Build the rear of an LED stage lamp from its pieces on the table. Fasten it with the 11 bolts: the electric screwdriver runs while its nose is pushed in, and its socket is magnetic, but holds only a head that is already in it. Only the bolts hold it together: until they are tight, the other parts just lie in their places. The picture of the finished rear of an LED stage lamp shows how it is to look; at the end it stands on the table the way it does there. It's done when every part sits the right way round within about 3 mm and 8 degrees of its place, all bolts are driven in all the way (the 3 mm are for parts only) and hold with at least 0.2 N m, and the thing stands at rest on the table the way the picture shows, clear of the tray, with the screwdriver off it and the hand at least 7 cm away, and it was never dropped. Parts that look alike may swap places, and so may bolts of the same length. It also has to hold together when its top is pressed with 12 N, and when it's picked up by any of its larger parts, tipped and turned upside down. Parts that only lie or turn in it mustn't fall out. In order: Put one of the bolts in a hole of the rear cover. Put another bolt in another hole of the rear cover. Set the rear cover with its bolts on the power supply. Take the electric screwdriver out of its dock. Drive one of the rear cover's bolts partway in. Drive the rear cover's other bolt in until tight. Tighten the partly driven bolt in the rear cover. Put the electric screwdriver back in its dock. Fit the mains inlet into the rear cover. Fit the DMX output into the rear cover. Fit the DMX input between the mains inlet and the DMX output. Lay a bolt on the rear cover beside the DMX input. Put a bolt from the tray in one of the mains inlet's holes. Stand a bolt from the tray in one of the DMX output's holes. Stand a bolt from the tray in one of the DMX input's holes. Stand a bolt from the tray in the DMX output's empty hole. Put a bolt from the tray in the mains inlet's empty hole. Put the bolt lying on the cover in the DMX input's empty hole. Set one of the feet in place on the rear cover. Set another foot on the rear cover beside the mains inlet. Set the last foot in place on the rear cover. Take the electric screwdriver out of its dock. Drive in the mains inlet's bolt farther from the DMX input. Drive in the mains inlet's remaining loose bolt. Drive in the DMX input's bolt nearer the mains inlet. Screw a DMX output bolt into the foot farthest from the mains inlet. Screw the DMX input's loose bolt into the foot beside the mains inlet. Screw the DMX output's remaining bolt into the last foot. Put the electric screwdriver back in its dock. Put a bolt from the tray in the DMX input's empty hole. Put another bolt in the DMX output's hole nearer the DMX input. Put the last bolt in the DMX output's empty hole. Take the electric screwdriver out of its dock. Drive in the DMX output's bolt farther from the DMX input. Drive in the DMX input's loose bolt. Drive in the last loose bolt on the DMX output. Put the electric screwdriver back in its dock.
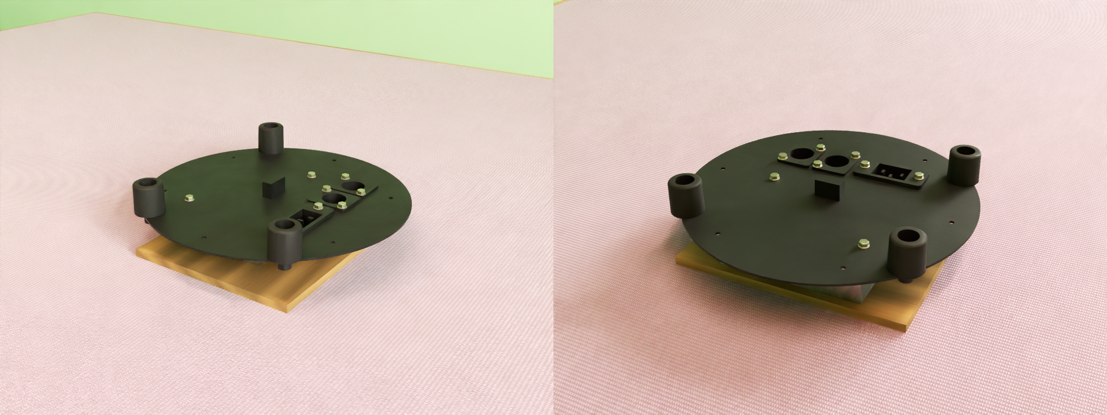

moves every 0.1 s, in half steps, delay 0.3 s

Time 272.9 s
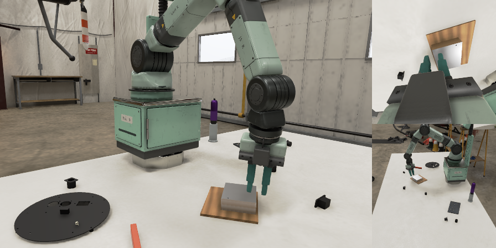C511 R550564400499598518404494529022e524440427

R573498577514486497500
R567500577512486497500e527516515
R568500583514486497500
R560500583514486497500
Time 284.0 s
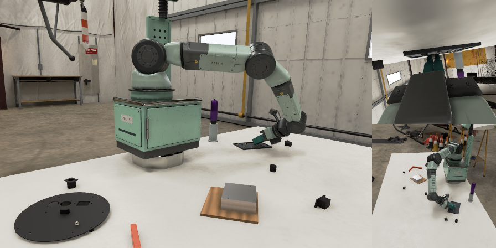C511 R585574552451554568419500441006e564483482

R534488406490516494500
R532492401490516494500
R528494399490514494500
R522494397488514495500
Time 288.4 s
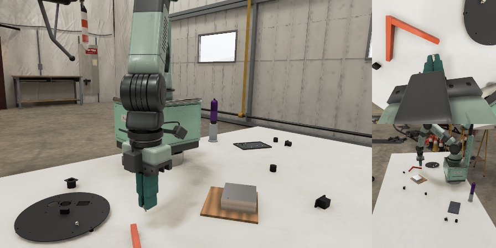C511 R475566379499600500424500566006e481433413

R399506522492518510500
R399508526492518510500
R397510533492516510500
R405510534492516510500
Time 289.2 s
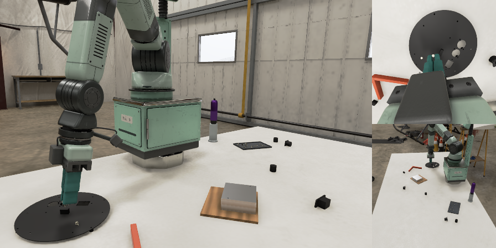C511 R434568388485598490442500581006e458433414

R490512504500502502500
hold
hold
R500500500
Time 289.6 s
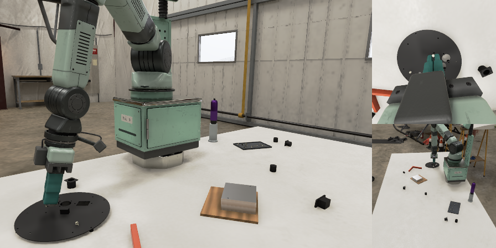C511 R425572392482598488446500584006e452436414

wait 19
R500504498
R500508496
R500508496
R500508500
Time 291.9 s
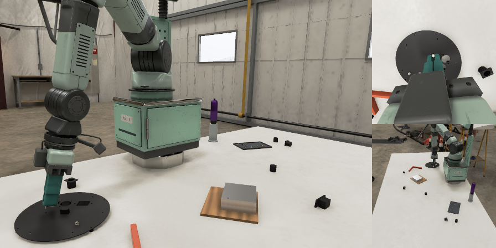C511 R425573392481598488446500584006e452436414

R502508502
R502510500
R502508500
R502508500
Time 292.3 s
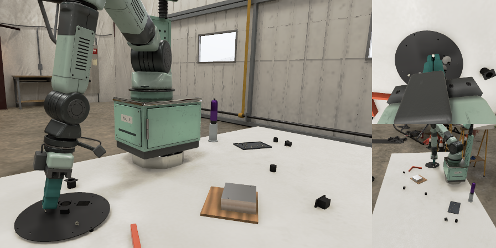C511 R426574392481598488446500584006e452438413

R502508500
R502508500
R500500500
hold
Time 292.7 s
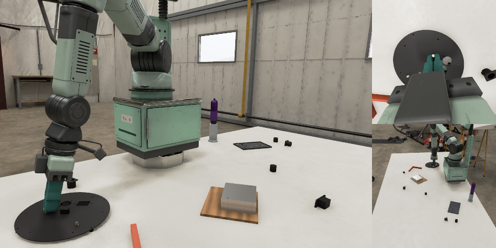C511 R426576392481598489446499584006e452439412

hold
hold
hold
hold
hold
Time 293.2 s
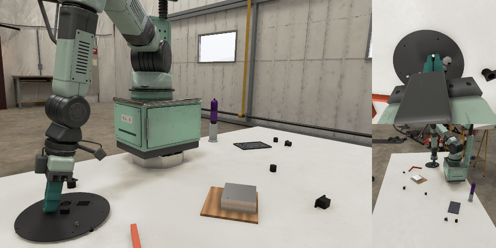C511 R426576392481598488446500584006e452439412

R500500500500500500514
R500500500500500500504
hold
hold
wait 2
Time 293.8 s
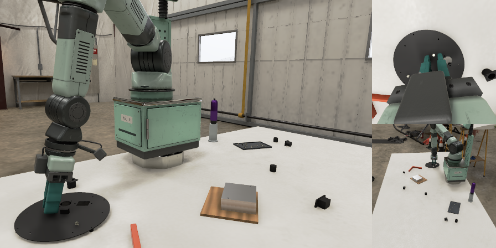C511 R426576392481598488446500584020e452439412

hold
hold
hold
hold
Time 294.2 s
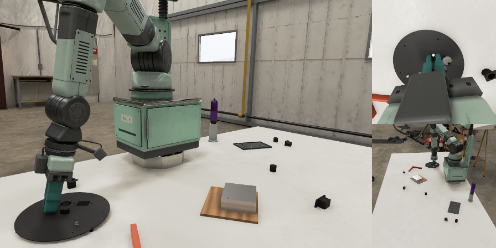C511 R426576392481598488446500584010e452439412

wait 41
R500496500
R502488500500500500540
R514478501500498500540
R528468505500494500540
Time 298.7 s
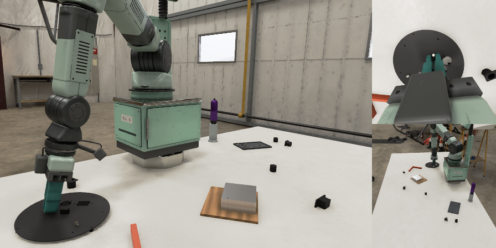C511 R426575392481598488446500584010e452439412

R550464508502490498540
R571466511504486496540
R589470514504482496539
R595478516504482496500
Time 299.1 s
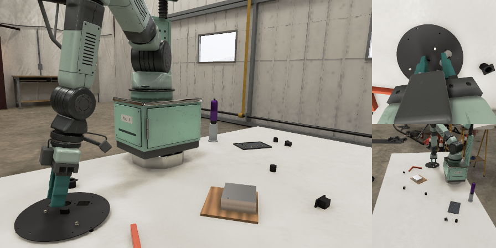C511 R432569393482598488443500582052e457433415

R603482518504480494500
R603486518504480494500
R603488518506480496500
R605488517506478496500
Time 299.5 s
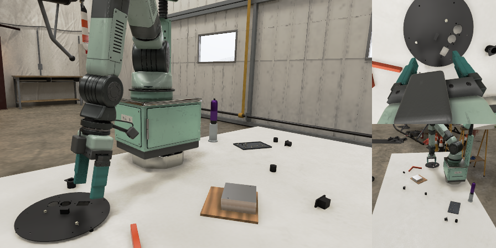C511 R452564396487599488432500573091e469426418

R603492518506478496500
R605494517504480496500
R605494517506480496500
R603496518506480496500
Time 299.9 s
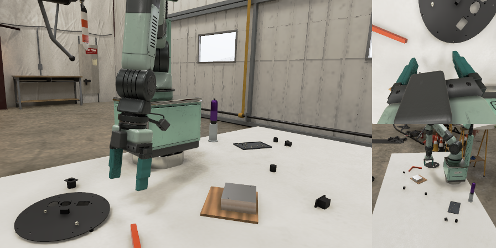C511 R474561400492599491421499561091e485423422

R607498517506478496500
R605502517506480496500
R603504518506480498500
R605506517506478498500
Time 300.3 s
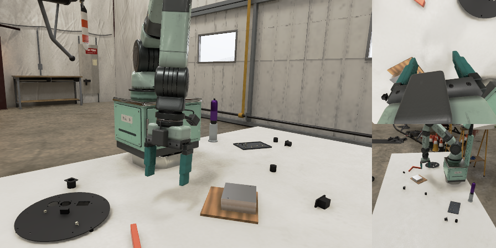C511 R497561403496600493413500549091e500423427

R601508516506480496500
R593514516504482496500
R581520514504484498500
R560522509504488500500
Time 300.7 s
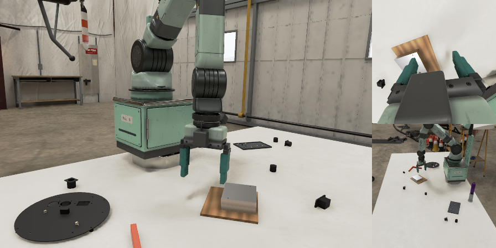C511 R519562407498600497406499535091e514425432

R538520504502492500500
R518516501500496498500
R506510500
R502504500
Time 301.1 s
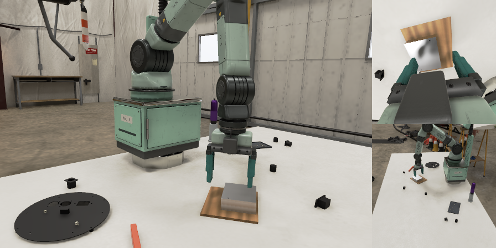C511 R533566409499600500403499526091e523430435

hold
hold
hold
hold
hold
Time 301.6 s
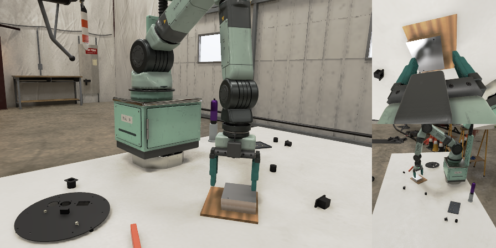C511 R534567409500600499403500525091e523431434

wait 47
R498498500
R492494498500502500500
R480488495500508500460
R462482492500514500460
R441480489500522500460
R421480485502528500500
R405480482502534500460
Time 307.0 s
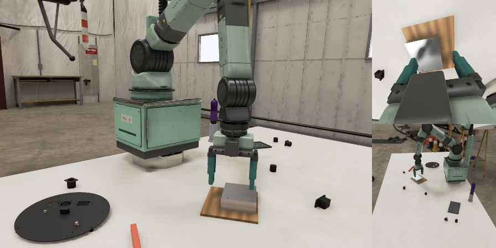C511 R531566409500600499404500529091e520429433

R401484482500536500465
R397486480500538502500
R399488482500536502500
R397492480500536500500
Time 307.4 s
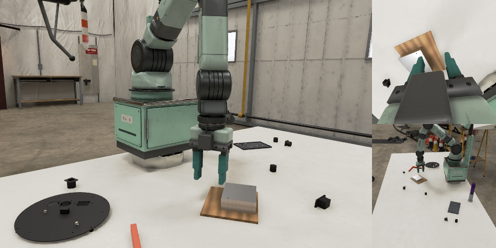C511 R510561405500600500415500553038e506424428

R395496481500536500500
R395496479500538500500
R399498480500538500500
R397500480500536502500
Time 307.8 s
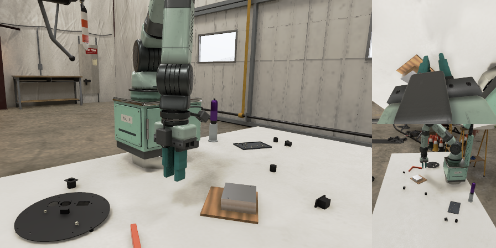C511 R491559401500600500430500571026e490422424

R397504480500536502500
R399508480500536500500
R399510478500536500500
R397512478500536500500
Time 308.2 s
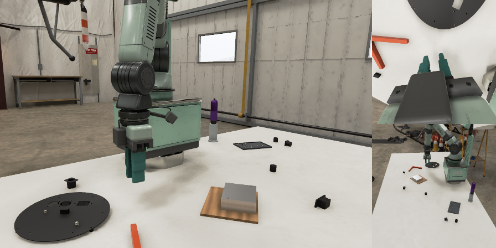C511 R468559397500600500452500588026e477423421

R403516480500536500500
R415520484500532500500
R433522487500524502500
R452522490498516502500
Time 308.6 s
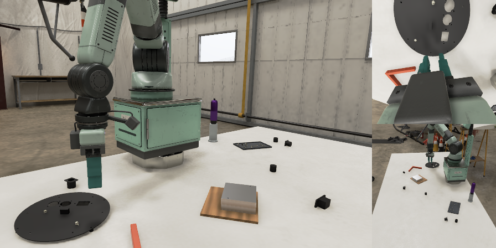C511 R446561393500600501478500598026e464428417

R476518495498508500500
R490512498500504500500
hold
hold
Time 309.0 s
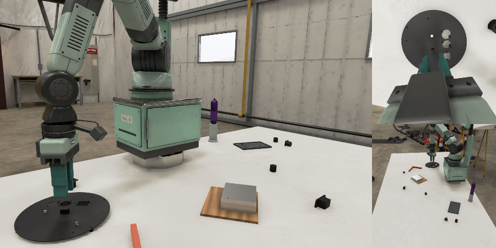C511 R433566390500600500494500600026e457434414

hold
hold
hold
hold
hold
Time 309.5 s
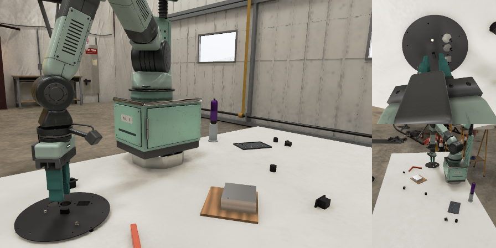C511 R433567390500600500495500600026e457434414

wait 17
R500504500
R504512500502500500500
R508520498504500500500
R510528498506500500500
R506532498
R506530500504500500500
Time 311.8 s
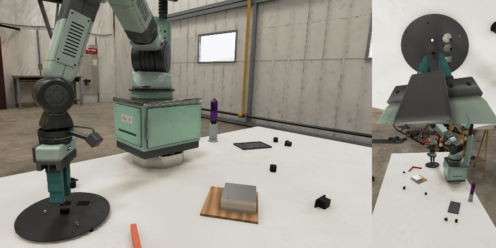C511 R434569390500600502495498600026e458436412

R504524500
R502516498
R500508500
hold
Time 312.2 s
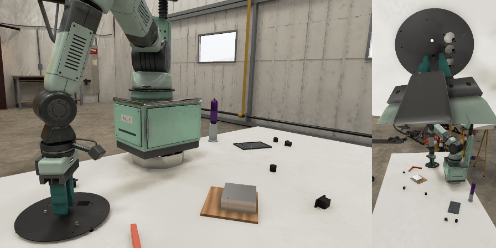C511 R435575390500600505495495600026e459442409

hold
R500500500
hold
hold
R500500500500500500474
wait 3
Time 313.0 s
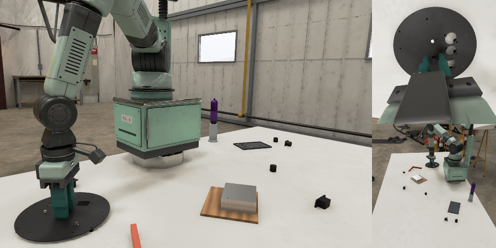C511 R435576390500600505495495600026e459443409

hold
hold
hold
hold
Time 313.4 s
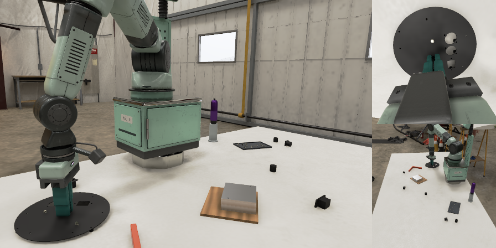C511 R435576390500600505495495600008e459443409

hold
hold
hold
hold
hold
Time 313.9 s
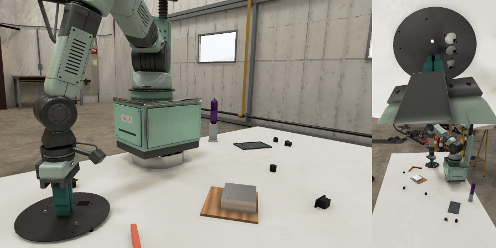C511 R435576390500600505495495600008e459443409

R500498500
R500494500
R500486500
R500476500
R504466500500498500500
R514462501500496500500
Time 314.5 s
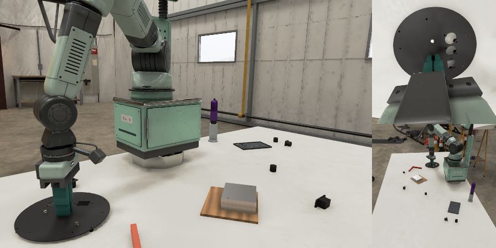C511 R435575390500600505495495600008e459442409

R530460505500490500500
R549462512500482498500
R567466515500474498500
R583472516500470498500
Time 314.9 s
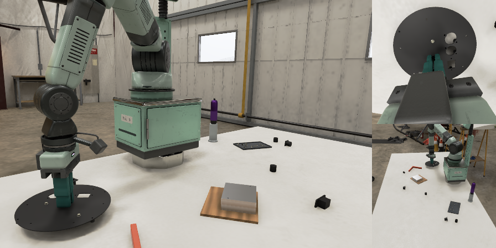C511 R438568390500600505491495599008e463436412

R595476518498466498500
R597478520498464500500
R599482520498464500500
R601484520500464498500
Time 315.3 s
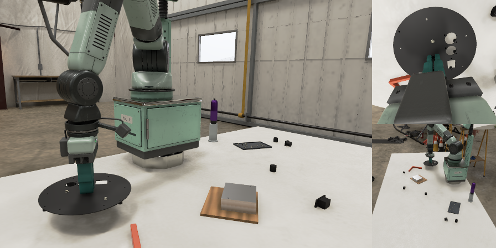C511 R452563393500600504473496596008e472428417

R597486520500464498500
R599486520500464498500
R597490520500464498500
R599494520498464498500
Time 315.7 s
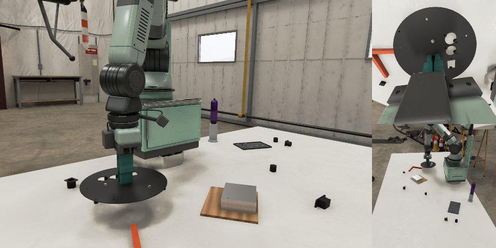C511 R474559398500600503448497585008e485423422

R597496520498464500500
R595496520498464500500
R599500520500464498500
R595502518500464498500
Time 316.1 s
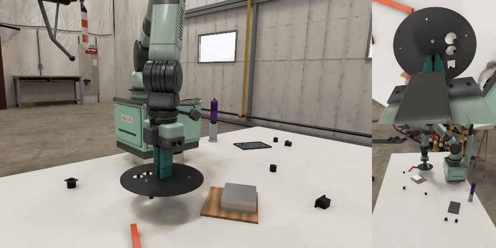C511 R495558402500600502427499568008e498422427

R595506520498464500500
R589510520498468500500
R577516517498472498500
R561518513500478498500
